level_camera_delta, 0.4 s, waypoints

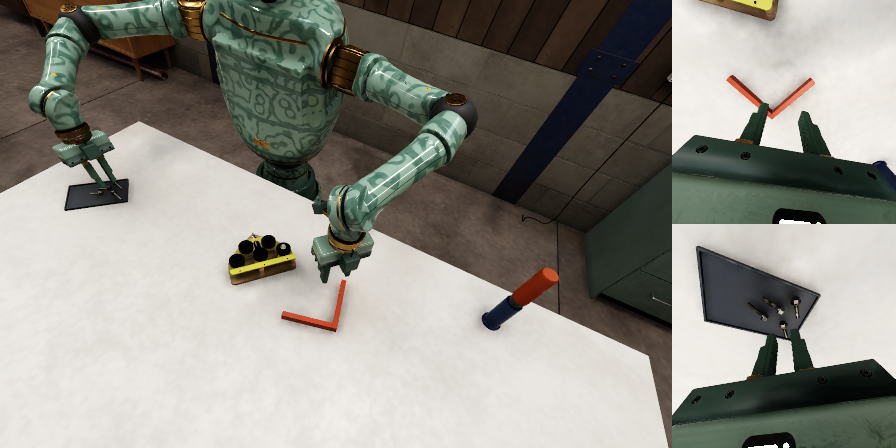R -547 656 647, 22 96 -16, 57 0 82, 20. L 81 578 357, 0 100 0, 92 0 39, 43. Base. Camera 711, 11 75 65, 99 -14 0

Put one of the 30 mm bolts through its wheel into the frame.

R501538499500501500500 L500500500500500500500
